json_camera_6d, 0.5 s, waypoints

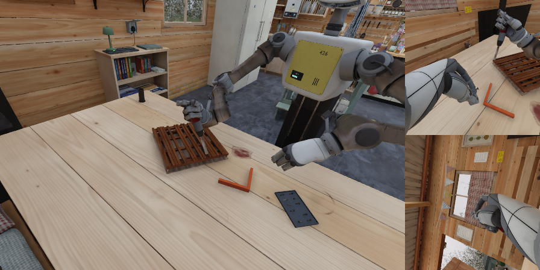R 0 -99 601, 37 -5 -93, -93 1 -38, 0, tips 25 81 121, 25 87 105, 6 49 81, -12 41 76. L 252 88 618, -30 47 83, 91 -13 40, 0, tips 19 -45 122, 20 -56 123, 7 -48 69, -11 -46 61. Base. Camera 605, 9 -82 -57
{"right": {"position": [0.000, -0.099, 0.601], "rotation": [-0.028, -0.998, 0.047, -0.927, 0.008, -0.375], "gripper": 0.000, "thumb": [0.025, 0.081, 0.121], "index": [0.025, 0.087, 0.105], "middle": [0.006, 0.049, 0.081], "ring": [-0.012, 0.041, 0.076]}, "left": {"position": [0.252, 0.088, 0.618], "rotation": [-0.295, -0.875, 0.383, 0.907, -0.130, 0.401], "gripper": 0.000, "thumb": [0.019, -0.045, 0.122], "index": [0.020, -0.056, 0.123], "middle": [0.007, -0.048, 0.069], "ring": [-0.011, -0.046, 0.061]}, "base": [0.000, 0.000, 0.000]}

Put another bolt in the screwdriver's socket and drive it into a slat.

{"right": {"position": [0.039, -0.106, 0.605], "rotation": [-0.273, -0.944, 0.183, -0.892, 0.177, -0.417], "gripper": 0.000, "thumb": [0.028, 0.096, 0.109], "index": [0.025, 0.080, 0.104], "middle": [0.006, 0.049, 0.077], "ring": [-0.013, 0.043, 0.072]}, "left": {"position": [0.222, 0.104, 0.618], "rotation": [-0.380, -0.917, 0.122, 0.757, -0.232, 0.611], "gripper": 0.000, "thumb": [0.019, -0.049, 0.121], "index": [0.021, -0.053, 0.121], "middle": [0.007, -0.048, 0.070], "ring": [-0.011, -0.046, 0.061]}, "base": [0.000, 0.000, 0.000]}
